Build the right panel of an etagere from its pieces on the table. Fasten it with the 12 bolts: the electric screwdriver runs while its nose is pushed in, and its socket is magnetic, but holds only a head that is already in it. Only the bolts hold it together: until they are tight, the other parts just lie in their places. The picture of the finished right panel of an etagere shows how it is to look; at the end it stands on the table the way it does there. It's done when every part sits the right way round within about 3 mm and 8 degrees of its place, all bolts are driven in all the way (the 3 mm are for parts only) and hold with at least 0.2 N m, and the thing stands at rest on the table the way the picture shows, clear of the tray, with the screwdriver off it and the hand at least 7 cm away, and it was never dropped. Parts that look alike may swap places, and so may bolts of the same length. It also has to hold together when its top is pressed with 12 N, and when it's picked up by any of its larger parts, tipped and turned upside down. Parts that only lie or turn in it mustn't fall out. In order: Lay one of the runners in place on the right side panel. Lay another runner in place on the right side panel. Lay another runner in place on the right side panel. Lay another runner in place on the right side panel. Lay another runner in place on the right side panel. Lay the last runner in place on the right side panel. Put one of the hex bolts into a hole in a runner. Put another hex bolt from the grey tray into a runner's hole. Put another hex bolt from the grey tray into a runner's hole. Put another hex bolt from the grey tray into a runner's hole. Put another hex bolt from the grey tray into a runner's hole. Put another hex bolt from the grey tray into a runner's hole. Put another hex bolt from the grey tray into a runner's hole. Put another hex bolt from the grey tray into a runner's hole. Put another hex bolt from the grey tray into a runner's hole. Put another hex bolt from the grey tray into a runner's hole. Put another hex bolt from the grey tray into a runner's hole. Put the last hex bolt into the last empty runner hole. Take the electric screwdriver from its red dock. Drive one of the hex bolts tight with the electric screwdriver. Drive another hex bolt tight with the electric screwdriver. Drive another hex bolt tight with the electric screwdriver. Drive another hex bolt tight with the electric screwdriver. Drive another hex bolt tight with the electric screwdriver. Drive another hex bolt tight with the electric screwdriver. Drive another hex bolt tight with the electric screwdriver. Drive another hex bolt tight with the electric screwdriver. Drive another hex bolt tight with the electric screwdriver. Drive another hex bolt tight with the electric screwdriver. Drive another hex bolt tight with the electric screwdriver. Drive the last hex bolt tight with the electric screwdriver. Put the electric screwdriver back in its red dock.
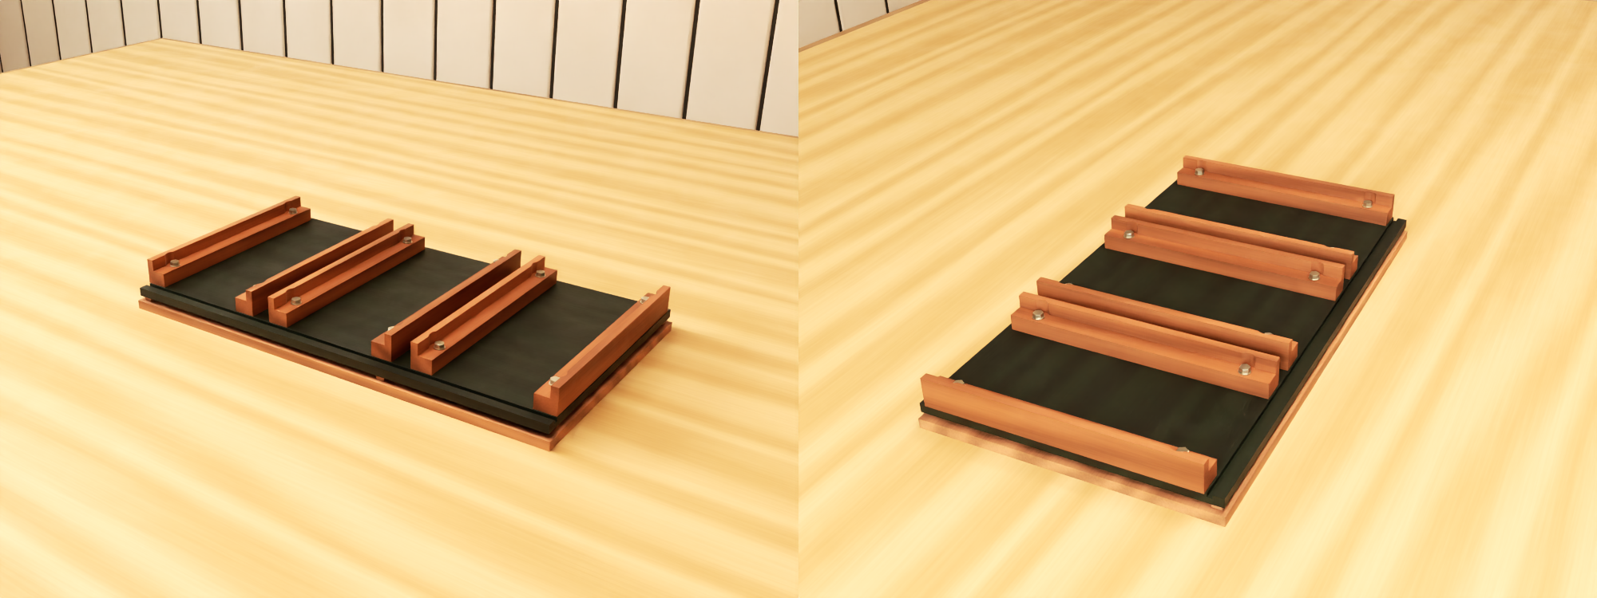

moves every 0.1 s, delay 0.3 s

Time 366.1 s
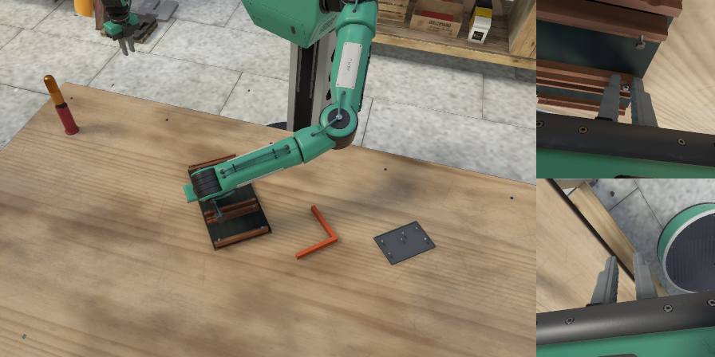C551 R376745598500600500568500573018e386680690 L450775461482584551406501466013e546709466

L510483498498500499500
L519481496495500498505
L532483492492500497500e530483488
L543487490490499496500
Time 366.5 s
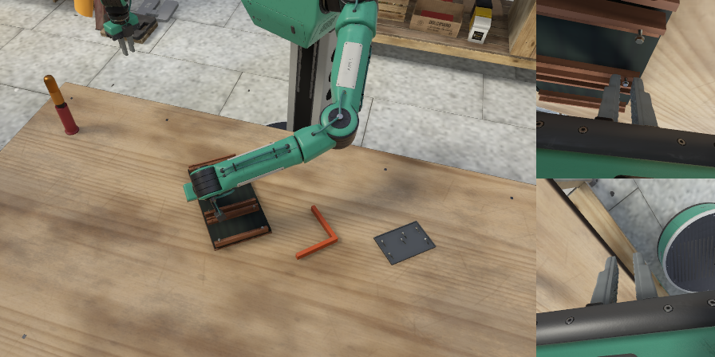C551 R376745598500600500568500573018e386680690 L451773461482584551406501466013e546708465

L550491488488499494500
L552493488487500494500
L552495489487500494500
L552495490487500494500e540483500
